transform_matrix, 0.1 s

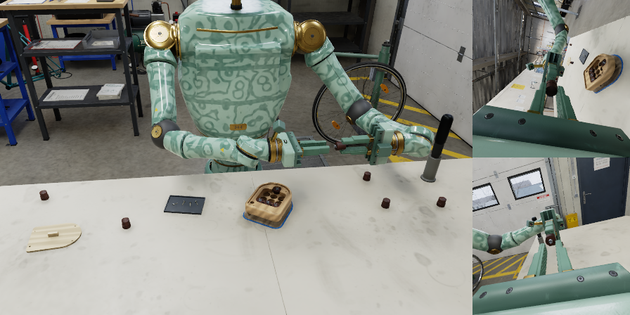R 475 196 219, 0 100 0, 100 0 0, 18. L 474 259 219, 0 -100 0, 0 0 -100, 20. Camera 1355 -145 756, -84 10 -53, 11 99 0
right matrix: 0.005 1.000 0.002 0.475 -0.001 -0.002 1.000 0.196 1.000 -0.005 0.001 0.219; gripper: 0.018
left matrix: -1.000 -0.001 -0.001 0.474 0.001 0.004 -1.000 0.259 0.001 -1.000 -0.004 0.219; gripper: 0.020

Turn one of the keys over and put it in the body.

right matrix: 0.005 1.000 0.002 0.474 -0.001 -0.002 1.000 0.209 1.000 -0.005 0.001 0.219
left gripper: 0.014
